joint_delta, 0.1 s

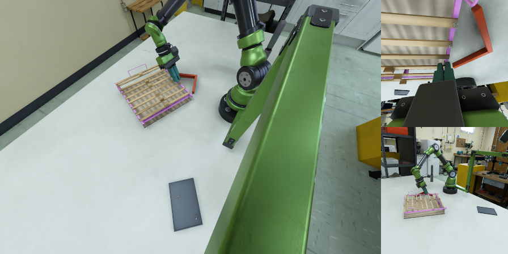R joints 28 36 37 104 -39 84 -1, 331 19 74, -41 7 -91, -14 -99 -1, 6. Camera 12 444 528, 23 -41 -88, -87 -49 0

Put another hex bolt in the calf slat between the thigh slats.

R505496502506504492500497
